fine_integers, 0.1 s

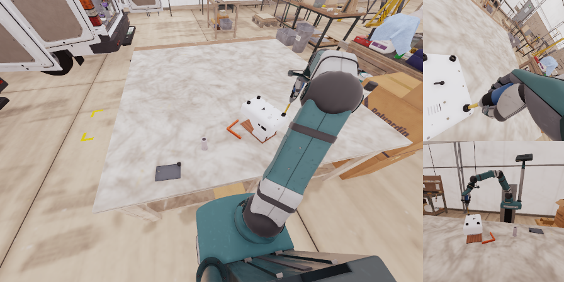R 576 -388 339, -10 0 -100, 83 -55 -8, 28, tips 16 26 124, 23 70 126, 6 69 125. Base. Camera 13 160 800, 59 -10 -80, -17 -99 0
57620,-38767,33861,-27195,-14730,1352,2774,1571,2631,12403,2329,6952,12555,598,6859,12451,0,0,0

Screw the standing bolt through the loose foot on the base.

57526,-38756,33750,-27203,-14728,1355,1266,1759,5527,11306,2211,5560,12122,586,5481,11871,-1,4,-1
